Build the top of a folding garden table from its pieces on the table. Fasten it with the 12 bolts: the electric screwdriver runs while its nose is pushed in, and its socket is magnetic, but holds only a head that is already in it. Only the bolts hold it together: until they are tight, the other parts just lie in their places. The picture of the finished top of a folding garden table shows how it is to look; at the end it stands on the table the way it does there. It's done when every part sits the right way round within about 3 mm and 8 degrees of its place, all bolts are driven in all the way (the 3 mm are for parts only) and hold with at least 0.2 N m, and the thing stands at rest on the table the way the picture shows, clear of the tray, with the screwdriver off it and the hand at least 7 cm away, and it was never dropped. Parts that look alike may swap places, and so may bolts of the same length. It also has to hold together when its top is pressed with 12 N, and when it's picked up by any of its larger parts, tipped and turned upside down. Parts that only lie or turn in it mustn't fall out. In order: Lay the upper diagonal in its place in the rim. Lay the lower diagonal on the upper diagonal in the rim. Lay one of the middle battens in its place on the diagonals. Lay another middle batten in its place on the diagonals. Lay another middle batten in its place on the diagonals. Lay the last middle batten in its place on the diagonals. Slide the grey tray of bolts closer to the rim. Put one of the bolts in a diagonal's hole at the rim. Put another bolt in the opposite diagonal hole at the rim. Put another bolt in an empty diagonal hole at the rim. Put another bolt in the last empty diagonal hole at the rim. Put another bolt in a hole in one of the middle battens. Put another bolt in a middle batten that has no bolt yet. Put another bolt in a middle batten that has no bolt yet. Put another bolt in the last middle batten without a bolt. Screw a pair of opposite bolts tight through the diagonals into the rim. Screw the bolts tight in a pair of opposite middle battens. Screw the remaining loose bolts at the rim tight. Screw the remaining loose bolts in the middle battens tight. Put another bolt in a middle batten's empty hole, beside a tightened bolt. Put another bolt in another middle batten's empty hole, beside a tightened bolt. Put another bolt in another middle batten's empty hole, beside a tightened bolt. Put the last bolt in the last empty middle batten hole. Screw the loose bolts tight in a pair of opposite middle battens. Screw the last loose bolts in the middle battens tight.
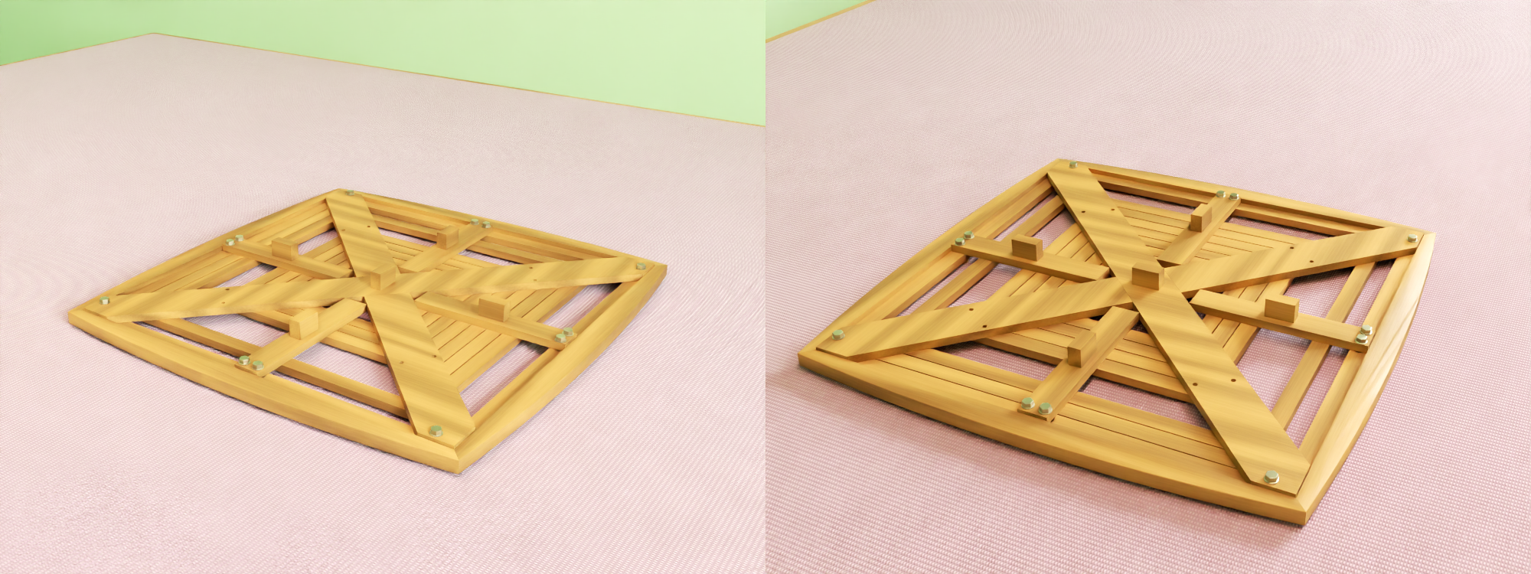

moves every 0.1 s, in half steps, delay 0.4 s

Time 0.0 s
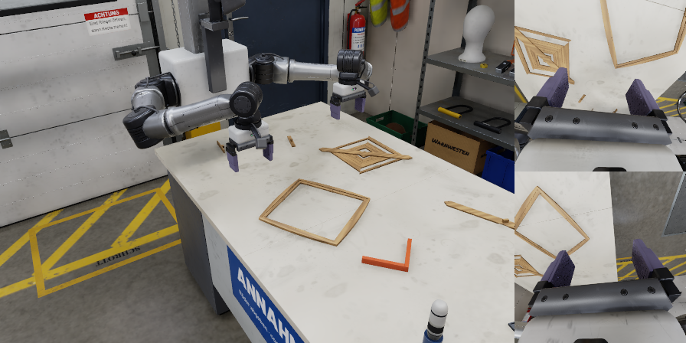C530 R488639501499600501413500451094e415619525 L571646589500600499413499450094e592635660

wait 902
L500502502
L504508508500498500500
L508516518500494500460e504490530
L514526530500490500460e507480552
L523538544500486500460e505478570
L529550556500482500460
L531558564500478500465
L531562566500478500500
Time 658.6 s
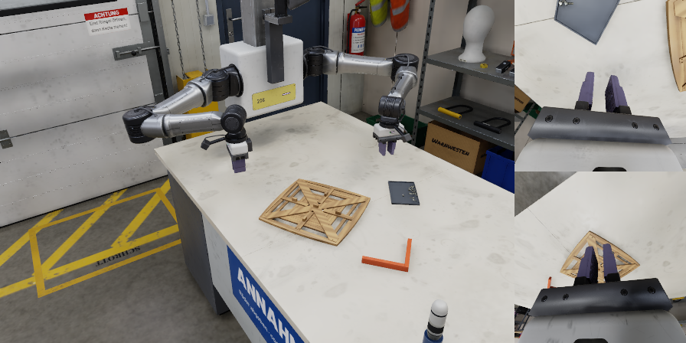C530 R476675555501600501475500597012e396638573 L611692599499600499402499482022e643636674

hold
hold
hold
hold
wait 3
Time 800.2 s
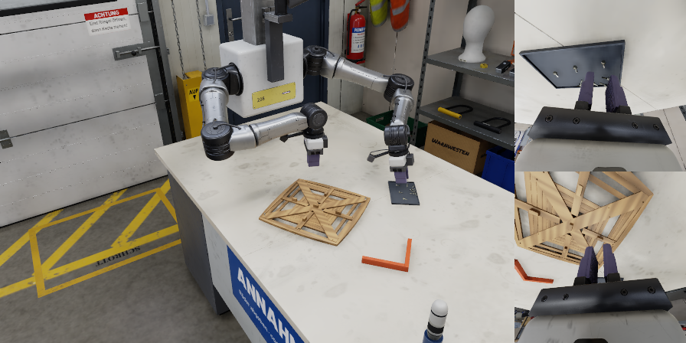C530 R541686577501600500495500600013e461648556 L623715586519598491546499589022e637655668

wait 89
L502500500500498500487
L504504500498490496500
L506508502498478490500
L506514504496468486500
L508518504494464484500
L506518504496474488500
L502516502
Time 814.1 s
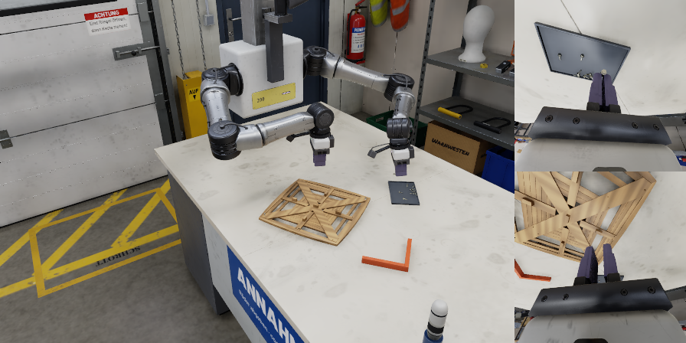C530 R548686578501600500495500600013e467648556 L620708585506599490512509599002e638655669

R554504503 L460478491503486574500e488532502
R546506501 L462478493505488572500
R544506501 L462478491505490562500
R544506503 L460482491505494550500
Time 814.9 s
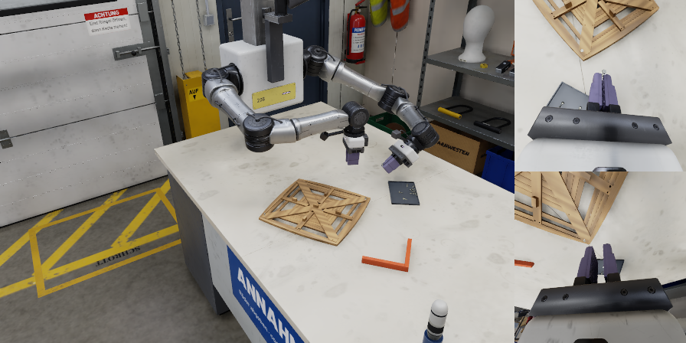C530 R576688579501600500495500600013e494647565 L604698581420557481479503598002e634669673

R530508502 L488502498
R520508502
R512506502
R506504500
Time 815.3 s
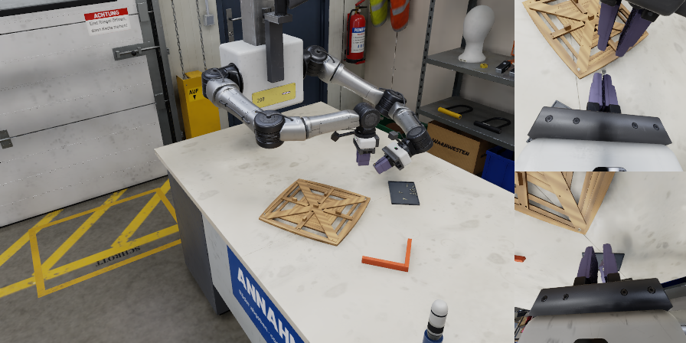C530 R586690580501600500495500600013e503647570 L596697579415549481478499598002e632673671

hold
R502502500
hold
hold
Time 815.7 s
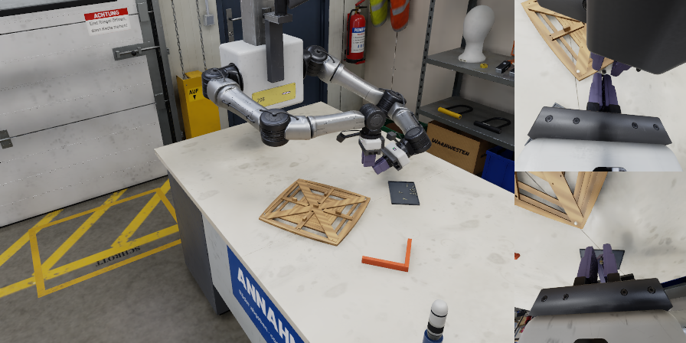C530 R590691580501600500495500600013e507647573 L595697579415549481478499598002e631673671

hold
hold
hold
hold
hold
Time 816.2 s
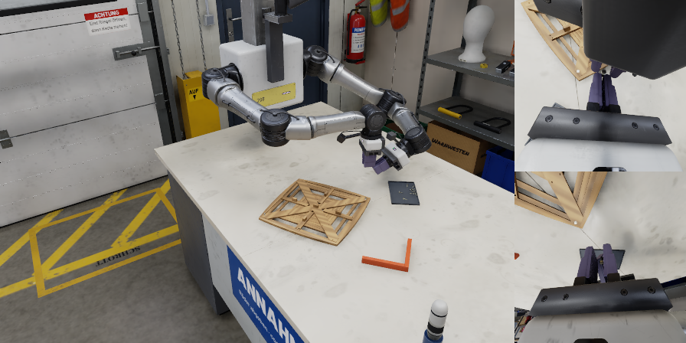C530 R590691580501600500495500600013e508647573 L595697579415549481478499598002e631673671

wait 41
R500500500500500500487
hold
hold
hold
hold
hold
L500500500500500500514
L500500500500500500510
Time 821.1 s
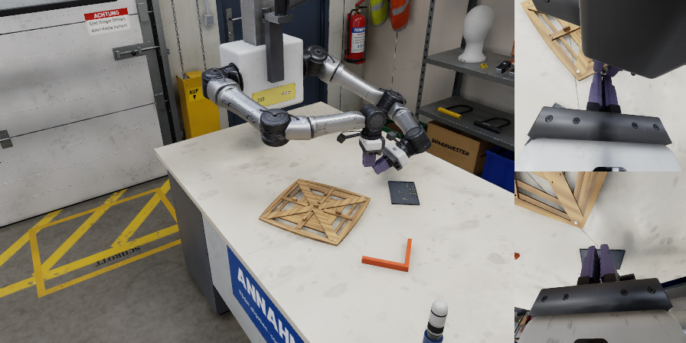C530 R590691580501600500495500600006e508647573 L595697579415549481478499598002e631673671

hold
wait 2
R496496500 L504502500
R492490498 L510504502
R486488490 L524508506
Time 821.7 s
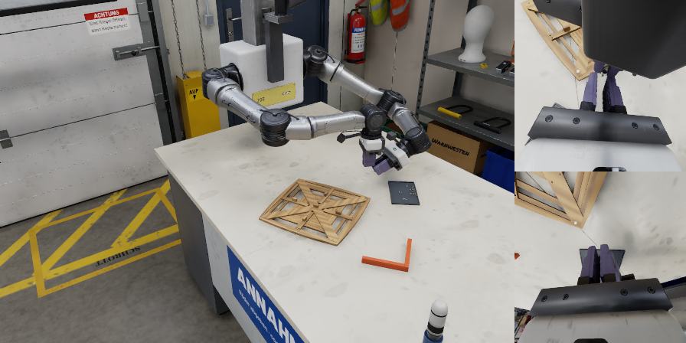C530 R590691580501600500495500600006e508647573 L595697579415549481478499598015e631673671

R478488480 L538510509
R465498459 L556506515e510486508
R457510437 L570498519500500498500
R451518423 L578492519504500484500
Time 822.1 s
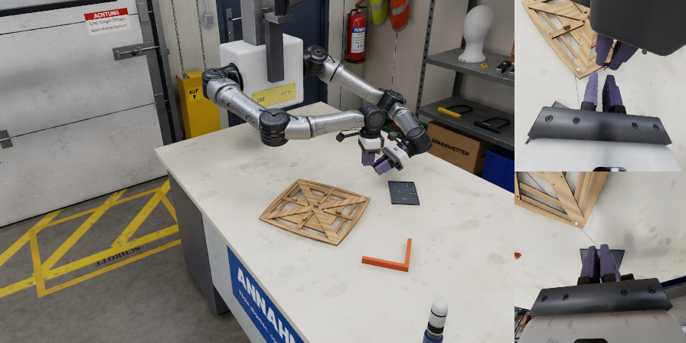C530 R588690579501600500495500600006e506647572 L597698580415549481478499598012e631673671

R449520419 L574490517508500470500
R449522419 L568484517513500454500
R451522419 L566480517517500438500
R453522421 L564476515517502432500e524430502
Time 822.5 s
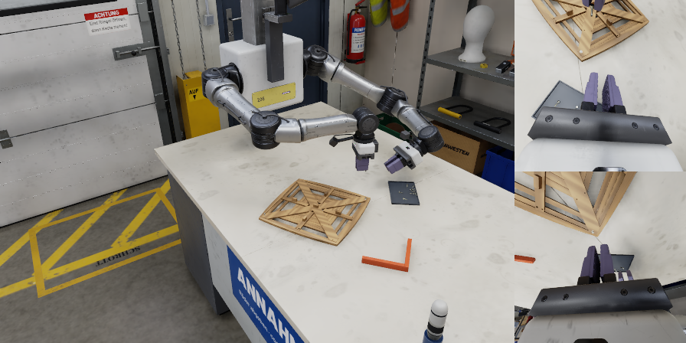C530 R581691569501600500495500600006e500646568 L610699583416551481478499598012e633671673

R451522419 L560476513515500436500
R449520419 L546480511513500450500
R449518419 L530486508509500466500
R449520421500500500500 L516494504504500482500
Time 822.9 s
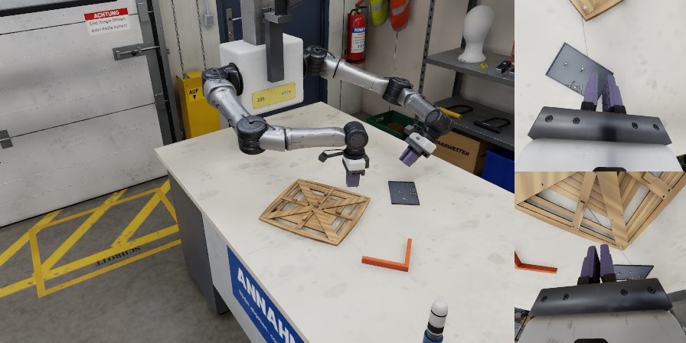C530 R570695551501600500495500600006e489648563 L625695587442581488478498597012e638660674

R451520423
R453520423
R455522423
R463528435
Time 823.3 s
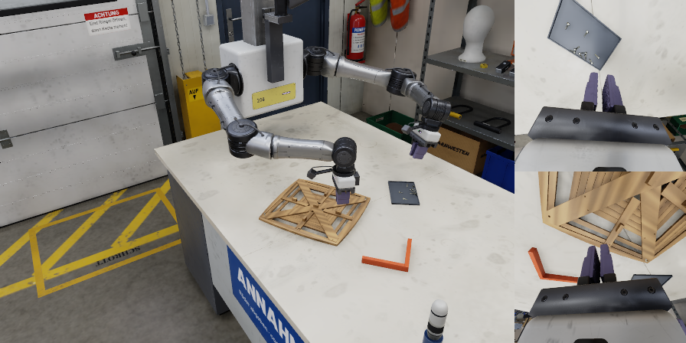C530 R558700534501600501495499600006e481649560 L634692588472596495477499597012e641650674

R475534454
R488538478
R496538494
R500528498
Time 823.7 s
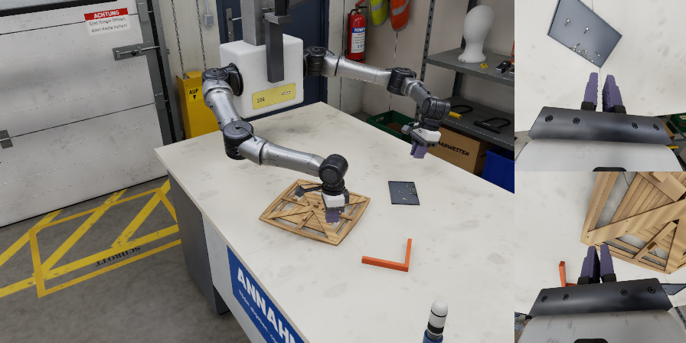C530 R548705517501600501495499600006e478650559 L634692589473596495477499597012e641650674

R502516500
R502506500
hold
hold
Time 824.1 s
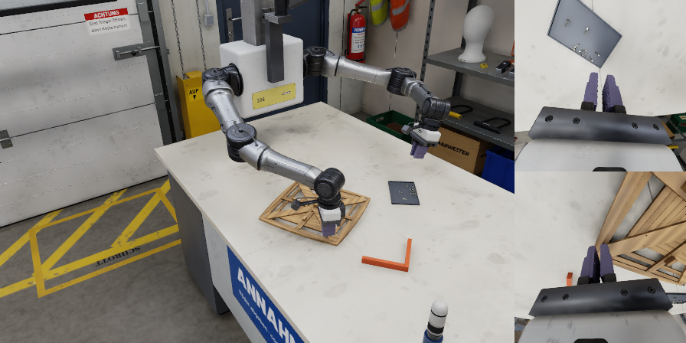C530 R545713512501600501495499600006e480653560 L634692589473596495477499597012e641650674

hold
hold
hold
hold
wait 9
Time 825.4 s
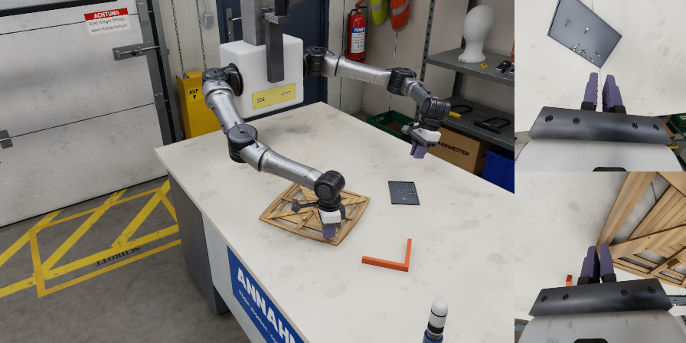C530 R545714512501600500495500600006e480654561 L634692589473596495477499597012e641650674

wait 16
R500504500
R500508500
R500508500
R500506500
hold
hold
R498502500
hold
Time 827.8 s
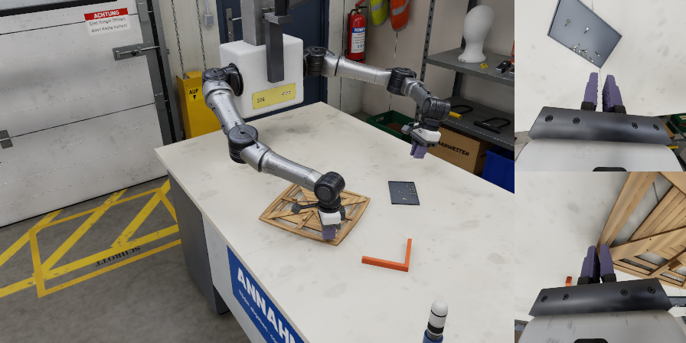C530 R545715512501600500495500600006e481655561 L634692589473596495477499597012e641650674

R500504500
hold
hold
hold
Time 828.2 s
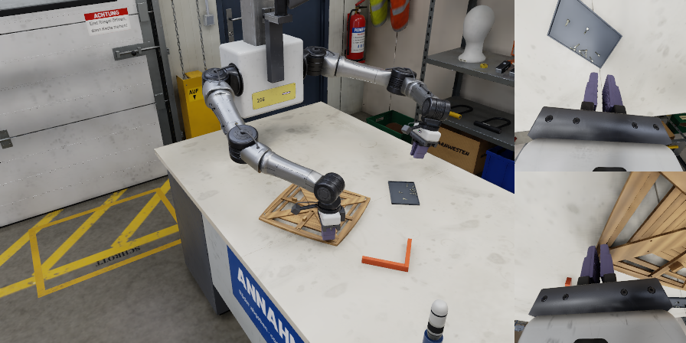C530 R545716512501600500495500600006e481655561 L634692589473596495477499597012e641650674

hold
hold
hold
hold
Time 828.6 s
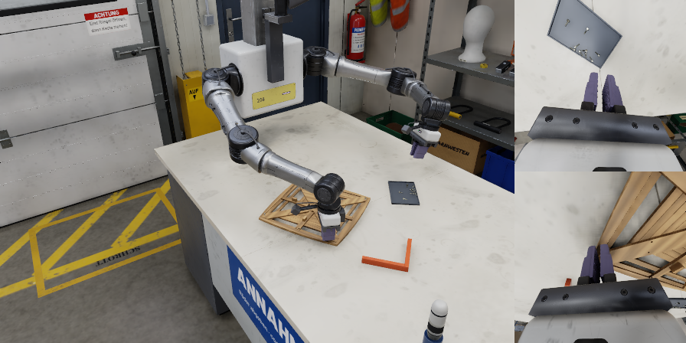C530 R545716512501600500495500600006e481655561 L634692589473596495477499597012e641650674

hold
hold
hold
hold
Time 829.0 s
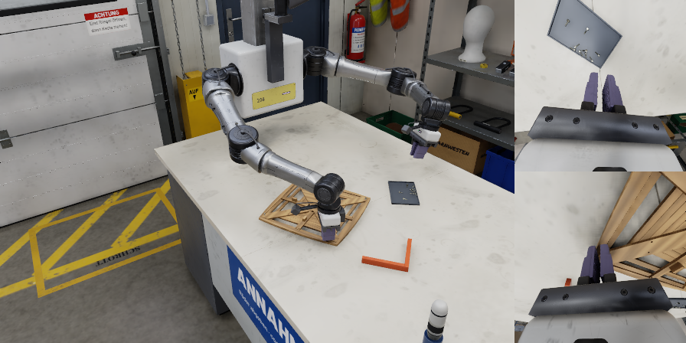C530 R545716512501600500495500600006e481655561 L634692589473596495477499597012e641650674

hold
hold
hold
hold
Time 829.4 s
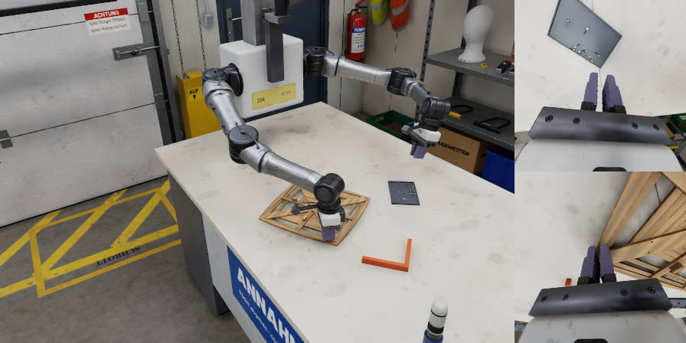C530 R545716512501600500495500600006e481655561 L634692589473596495477499597012e641650674

hold
hold
hold
R500502500 L500500498
